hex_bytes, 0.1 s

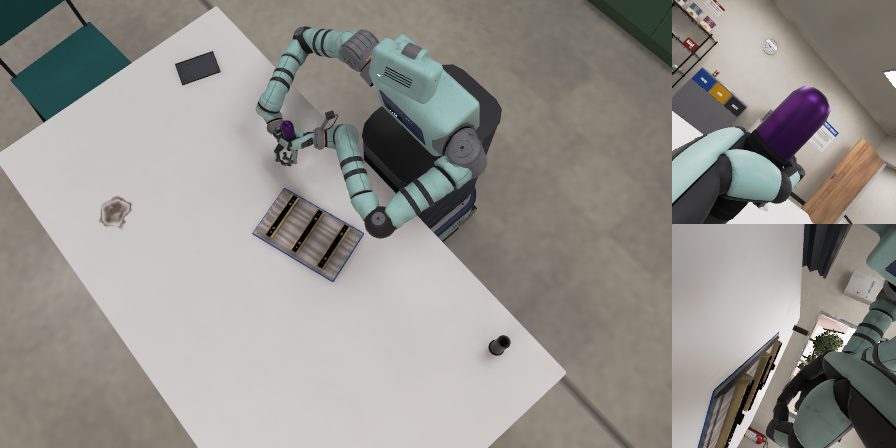R -257 1831 877, -29 42 -86, 93 -6 -35, 0, tips 14 34 90, 16 44 91, 5 37 59. L -249 1597 883, -85 -8 52, 51 11 85, 0, tips 30 -51 88, 16 -29 66, 5 -26 64. Base. Camera 1909, -4 94 34, 100 5 0

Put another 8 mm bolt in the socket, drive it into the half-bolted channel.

7F785A7BA7827587ABFFF80080080080080080080080080080F83C858800800800FFF800800800800800800800800800800800800
